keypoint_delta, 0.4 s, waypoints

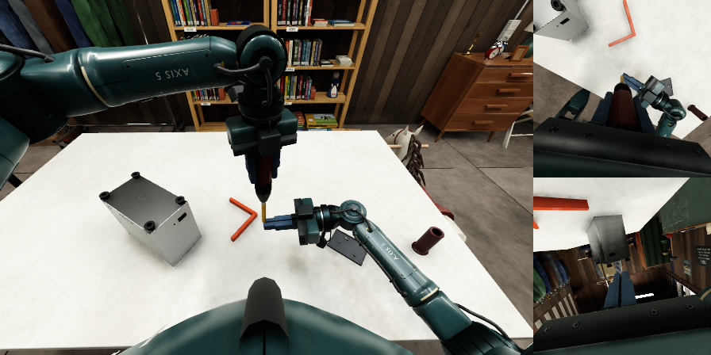R 4 452 305, -99 16 -1, 1 -1 -100, 2. L -7 277 305, 0 100 0, 94 0 34, 34. Base. Camera 631, 0 69 73, 100 0 0

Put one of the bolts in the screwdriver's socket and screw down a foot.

R500500500500503510500502490 L502499500466501490529501512 B500500500
